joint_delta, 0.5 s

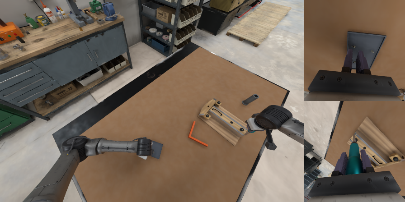R joints 60 87 -78 116 60 -88 32, 376 -549 224, 1 -41 -91, -1 91 -41, 34. L joints 41 25 -90 118 41 -93 -21, 280 37 41, 0 0 -100, 92 -40 0, 14. Torso joints 391. Base. Head 0 60. Camera 227 0 764, 50 0 -87, 0 -100 0

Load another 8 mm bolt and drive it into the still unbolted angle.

R501500501500500499500466 L493512502486493518500507 B500500500
